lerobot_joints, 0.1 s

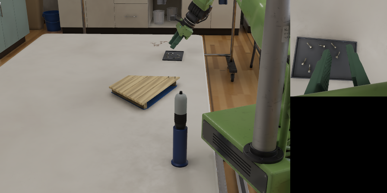R joints 12 62 71 50 46 51, 1109 -88 805, 30 50 -81, 95 -22 22, 30. Torso joints 619. Base. Camera -717 714 1381, 86 -31 -39, -35 -94 -2
{"j1.pos": 12.1, "j2.pos": 62.0, "j3.pos": 71.4, "j4.pos": 50.3, "j5.pos": 45.6, "j6.pos": 51.4, "grip.pos": 29, "t1.pos": 619.5, "forward.pos": 0.0, "left.pos": 0.0, "turn_left.pos": 0.0}

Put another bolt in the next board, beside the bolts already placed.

{"j1.pos": 12.8, "j2.pos": 61.6, "j3.pos": 74.5, "j4.pos": 60.8, "j5.pos": 43.9, "j6.pos": 49.0, "grip.pos": 29, "t1.pos": 619.4, "forward.pos": -0.1, "left.pos": -0.1, "turn_left.pos": 0.0}
